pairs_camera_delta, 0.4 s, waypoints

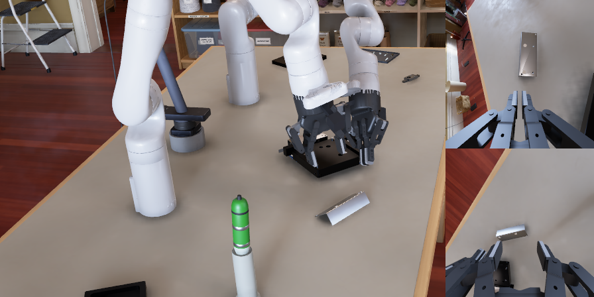R 212 4 1413, 28 85 46, -89 40 -20, 58. L 338 13 1613, -1 97 -23, -53 19 82, 7. Camera 851, -12 -89 -44

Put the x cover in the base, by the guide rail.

R: position x=+21 y=+25 z=+8 rotation rx=+4.1 ry=+18.5 rz=+16.8 | L: position x=+0 y=+32 z=-11 rotation rx=-2.1 ry=+3.8 rz=-0.9 grip=+2
